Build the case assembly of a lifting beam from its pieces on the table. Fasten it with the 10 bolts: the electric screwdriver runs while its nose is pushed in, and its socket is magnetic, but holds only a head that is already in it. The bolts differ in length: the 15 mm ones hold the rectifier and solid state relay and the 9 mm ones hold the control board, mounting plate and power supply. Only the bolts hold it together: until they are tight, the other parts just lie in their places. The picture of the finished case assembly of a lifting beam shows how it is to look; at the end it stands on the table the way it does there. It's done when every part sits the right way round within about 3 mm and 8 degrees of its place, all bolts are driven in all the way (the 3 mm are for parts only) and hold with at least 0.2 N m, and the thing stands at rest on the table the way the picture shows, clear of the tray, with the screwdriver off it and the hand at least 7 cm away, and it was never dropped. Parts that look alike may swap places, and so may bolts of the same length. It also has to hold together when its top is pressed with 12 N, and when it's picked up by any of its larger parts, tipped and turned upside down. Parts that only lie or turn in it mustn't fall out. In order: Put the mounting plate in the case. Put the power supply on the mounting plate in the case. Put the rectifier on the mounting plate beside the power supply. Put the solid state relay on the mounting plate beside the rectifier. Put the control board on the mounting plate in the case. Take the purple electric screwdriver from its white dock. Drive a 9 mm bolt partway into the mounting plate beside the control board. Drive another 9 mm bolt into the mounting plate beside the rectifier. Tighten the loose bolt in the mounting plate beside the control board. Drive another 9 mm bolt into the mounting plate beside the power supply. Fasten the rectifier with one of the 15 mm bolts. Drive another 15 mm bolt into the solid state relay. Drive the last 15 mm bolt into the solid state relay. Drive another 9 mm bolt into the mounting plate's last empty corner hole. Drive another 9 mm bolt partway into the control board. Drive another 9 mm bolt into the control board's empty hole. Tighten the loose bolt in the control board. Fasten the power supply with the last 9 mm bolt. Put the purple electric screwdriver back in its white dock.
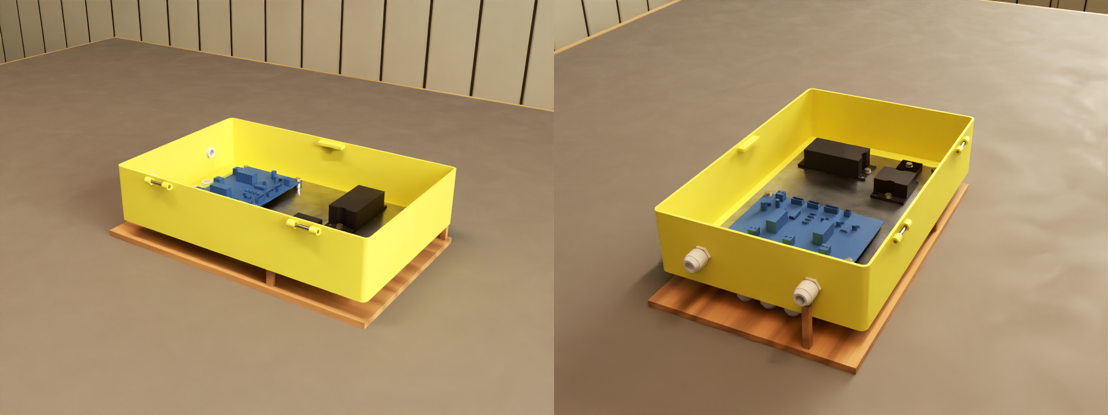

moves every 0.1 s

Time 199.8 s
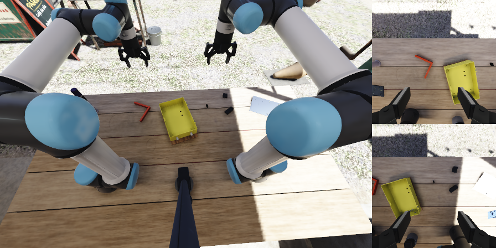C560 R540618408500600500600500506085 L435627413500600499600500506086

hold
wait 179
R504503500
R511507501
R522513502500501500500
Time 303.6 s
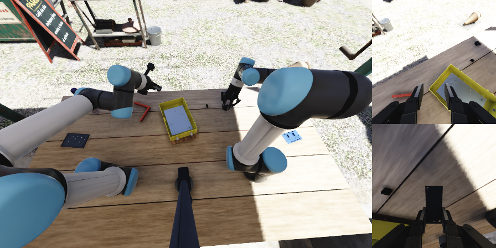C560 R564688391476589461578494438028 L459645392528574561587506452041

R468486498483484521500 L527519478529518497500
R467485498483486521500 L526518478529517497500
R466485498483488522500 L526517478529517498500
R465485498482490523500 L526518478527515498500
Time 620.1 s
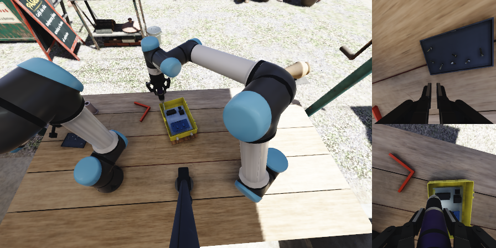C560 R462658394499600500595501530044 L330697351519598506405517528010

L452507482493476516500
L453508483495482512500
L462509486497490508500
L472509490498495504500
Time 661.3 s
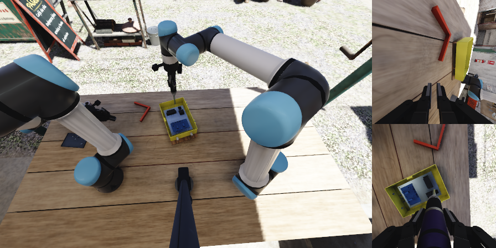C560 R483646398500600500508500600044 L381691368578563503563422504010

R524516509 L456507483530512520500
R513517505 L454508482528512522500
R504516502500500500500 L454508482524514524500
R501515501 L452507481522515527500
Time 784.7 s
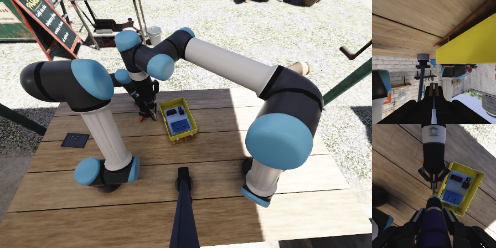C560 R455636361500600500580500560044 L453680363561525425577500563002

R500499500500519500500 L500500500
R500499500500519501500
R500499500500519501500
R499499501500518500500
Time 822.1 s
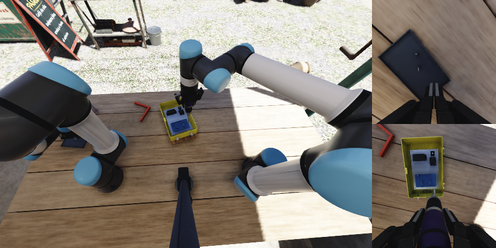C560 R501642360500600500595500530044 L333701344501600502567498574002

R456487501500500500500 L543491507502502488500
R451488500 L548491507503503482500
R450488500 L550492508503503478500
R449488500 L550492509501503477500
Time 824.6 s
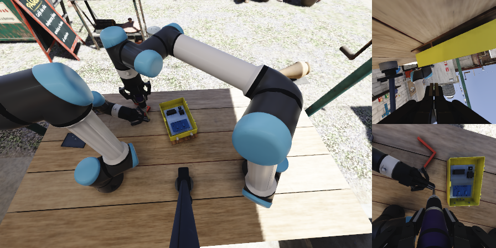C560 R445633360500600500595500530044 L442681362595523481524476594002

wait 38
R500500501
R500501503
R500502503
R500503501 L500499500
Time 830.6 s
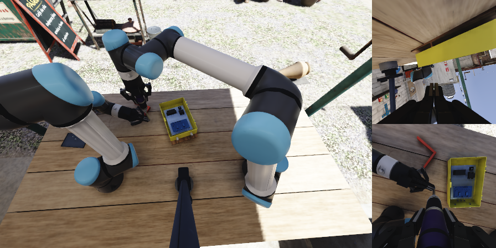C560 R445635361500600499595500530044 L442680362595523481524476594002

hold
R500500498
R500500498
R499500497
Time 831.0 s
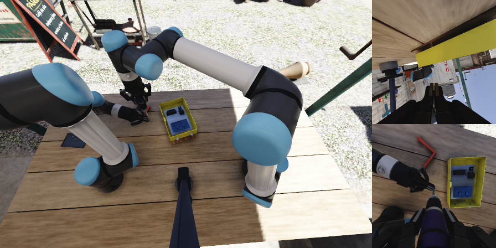C560 R445635360500600500595500530044 L442680362595523481525476594002

hold
hold
L500499500495500501500
R500500501 L500499500489500503500
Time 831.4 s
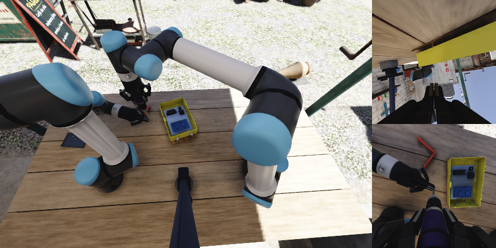C560 R444635360500600501595499530044 L442680361595524480525481595002

R501500501 L500499499485500504500
R501500501 L499499498484499504500
L499499498489499502500
L500500499
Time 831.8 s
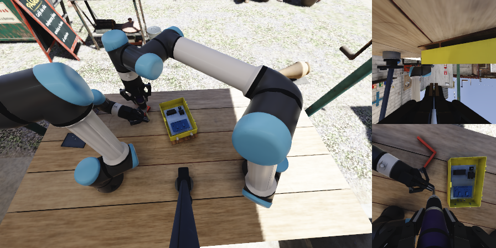C560 R445635360500600500595500530044 L442680361594524476525500597002

hold
hold
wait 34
R500500500500497500500
R500500500500489500500
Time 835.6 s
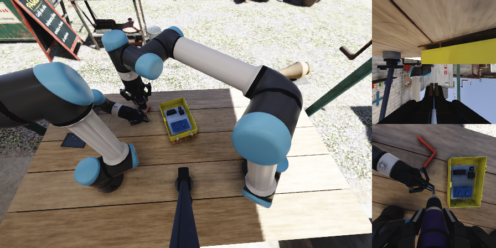C560 R445635360500600500595500532044 L442680361594524476525500597002

R500500500500483500500
R500500500500482500500
R499500500500482500500
R499499500500481500500
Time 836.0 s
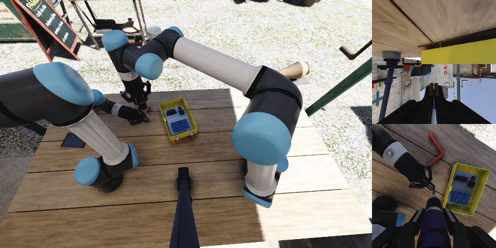C560 R445635360500600500583500556044 L442680361594524476525500597002

R500499500500481500500
R500498500500481500500
R500498500500481500500
R500498500500481500500
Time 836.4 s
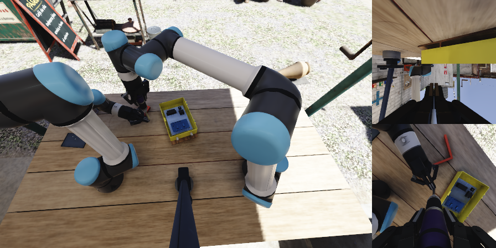C560 R445636360500600500563500577044 L442680361594524476525500597002

R500498500500482500500
R500498500500482500500
R500498500500481500500
R500498500500481500500
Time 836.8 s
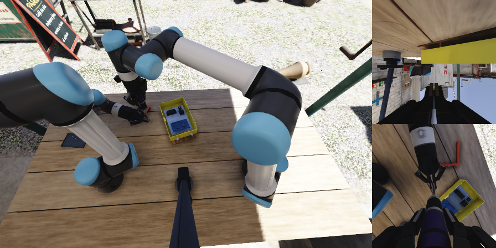C560 R445635360500600500539500592044 L442680361594524476525500597002

R500498500500481500500
R500498500500481500500
R500498500500482500500
R500498500500482500500
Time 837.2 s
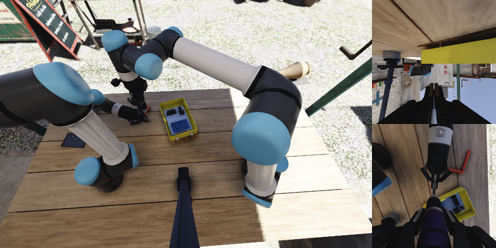C560 R444635360500600500511500599044 L442680361594523476525500597002

R500498500500487500500
R500498500500500500500
R500499500500508500500
R500499500500506500500
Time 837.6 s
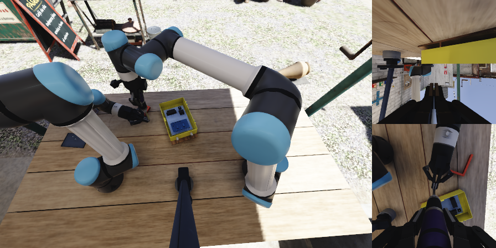C560 R444636360500600500506500600044 L442680361594524476525500597002

hold
R500498500
hold
hold
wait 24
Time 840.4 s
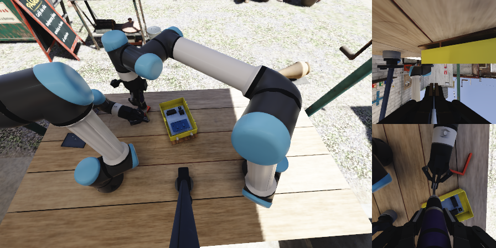C560 R444635360500600500508500600044 L442680361594524476525500597002

hold
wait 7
L500501500500500500514
L500501500500500500507
L500500500
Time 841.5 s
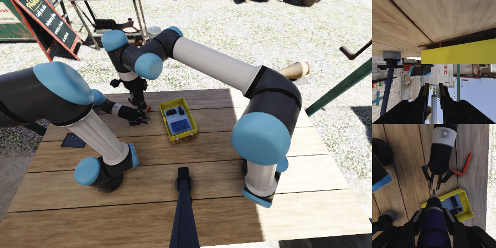C560 R444635360500600500508500600044 L442681361594523476525500597012

hold
hold
hold
L499500501
L492500502
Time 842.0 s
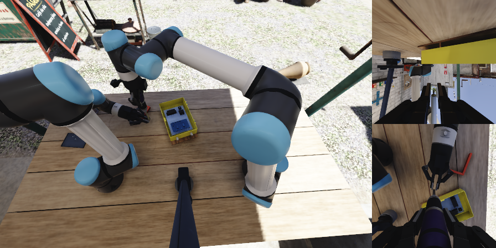C560 R444635360500600500508500600044 L441680361594524476525500597013

L483501503
L472502501498500502500
L463504498496499504500
R501496500 L456506495491495510500
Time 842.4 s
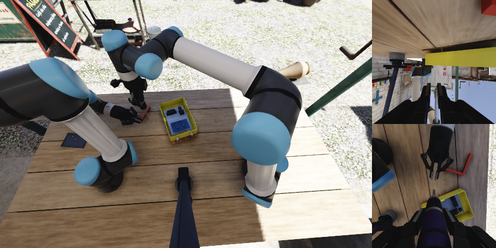C560 R445635360500600500508500600044 L427682361594527477523505597013

R503493501 L452508492485491516500
R509495502 L451509491480488520500
R516502504 L451510491478485522500
R526509506 L452509492479482523500
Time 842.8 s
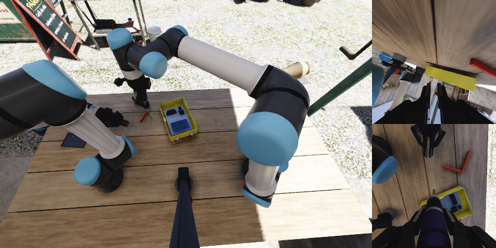C560 R450635362500600500508500600044 L406686357587547485496537593013

R535514508 L453508492479480522500
R540517510 L455508492479479521500
R540520510 L457509492480477521497
R537521509 L458508492482476521500
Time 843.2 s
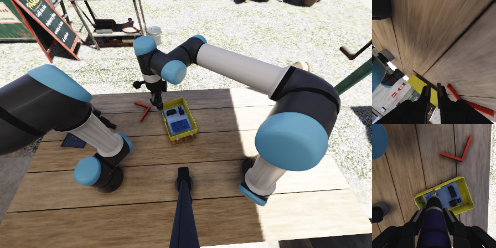C560 R467644366499600499508501600044 L386689353573568494454555570010

R532522507 L458507492483475520500
R520521504 L460507493484474518500
R509519502 L461507493484472518500
R503517501 L461507493485470518500
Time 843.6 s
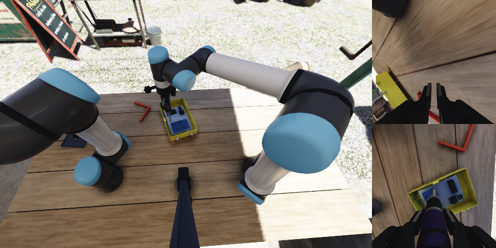C560 R474653367500600499508501600044 L369692350554584501419551531010

R501515500 L461506493487470517500
R500508500 L461506493488470516500
L463506493488469516500
R500498500 L463505493489468516500
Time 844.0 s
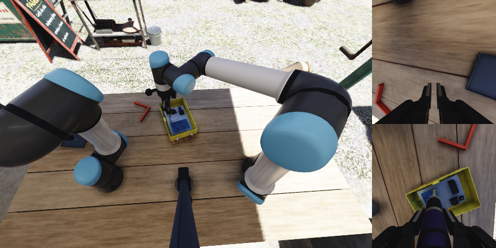C560 R474657368500600500508500600044 L352695347532595504407532481010

L463505493491469516500
L464505493492468515500
L463506493493468515500
L459507492495471514500
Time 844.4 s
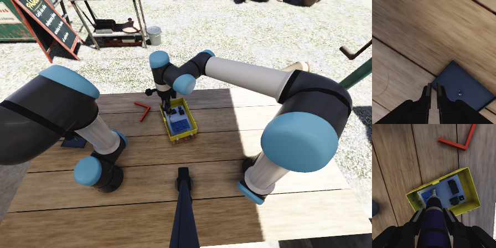C560 R474657367500600500508500600044 L336698344510599502422509438010

L458509492496476512500
L465509493498485508500
L475509495499494504500
L486510498500498502500
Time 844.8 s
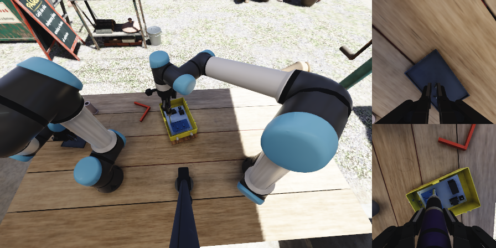C560 R474657367500600500508500600044 L322702341501600500435501424010

L495511499
L500507500
hold
hold
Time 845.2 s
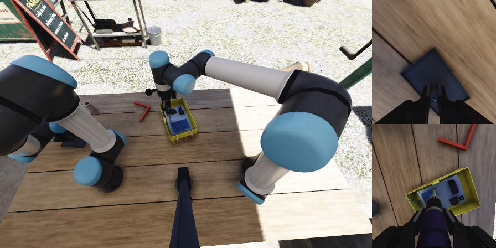C560 R474657367500600500508500600044 L322704341500600501435501424010

L500500500
hold
hold
hold
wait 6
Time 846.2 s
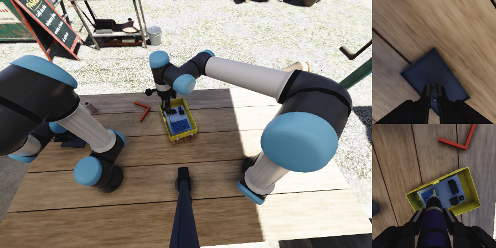C560 R474657367500600500508500600044 L322704341500600501435500424010

hold
hold
hold
hold
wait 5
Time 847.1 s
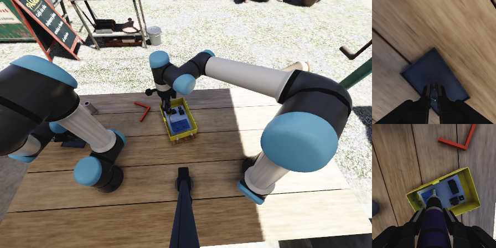C560 R474657367500600500508500600044 L322704341500600501435500424010

hold
hold
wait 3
R500500500
R499502500
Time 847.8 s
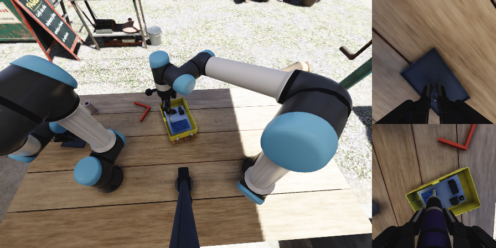C560 R474657367500600500508500600044 L322704341500600501435500424010

R499503500
R500503500
R500503500
R501503500
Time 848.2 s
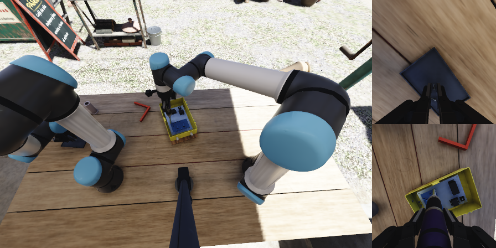C560 R474659368500600500508500600044 L322704341500600501435500424010

R501503500
R500502500
R500502500
R500499500
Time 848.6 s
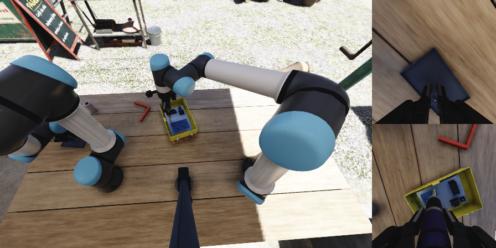C560 R474660368500600500508500600044 L322704341500600501435500424010

hold
hold
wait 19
L500501500
R502500501 L499505500
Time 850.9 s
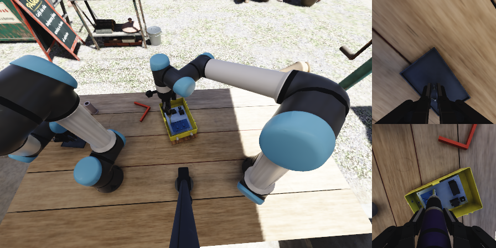C560 R474660368500600500508500600044 L322704341500600501435500424010

L499508500
R501500502 L500508500
R499501501501500499500 L500507500
R498500501 L500505500
